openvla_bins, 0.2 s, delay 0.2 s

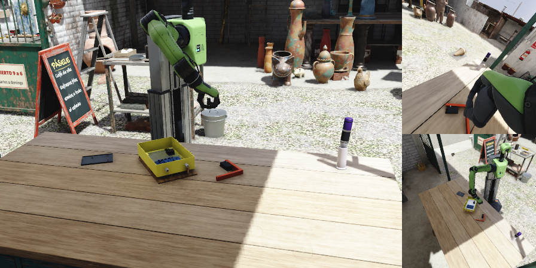R 35 -103 1766, 0 88 47, 100 -4 7, 0, tips 18 41 105, 19 54 107, 7 45 66, -10 42 58. Base. Camera 1590, -3 -93 -37

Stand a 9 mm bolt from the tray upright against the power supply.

123 131 125 129 131 129 0 128 128 128 128 128 128 128 128 128 128 128 128 128 128 148
